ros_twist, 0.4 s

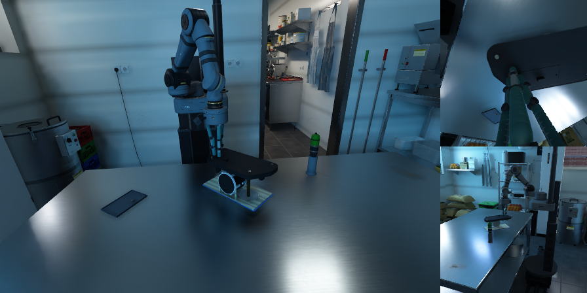R 445 123 145, 0 0 -100, 23 97 0, 17. Base. Camera 1293 115 512, -93 2 -37, 4 100 -5

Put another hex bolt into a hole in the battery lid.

twist: {linear: {x: 0.001, y: 0.000, z: -0.002}, angular: {x: 0.00, y: 0.00, z: 0.00}}
gripper: {position: 0.007}
cmd_vel: {linear: {x: 0.000, y: 0.000}, angular: {z: 0.000}}
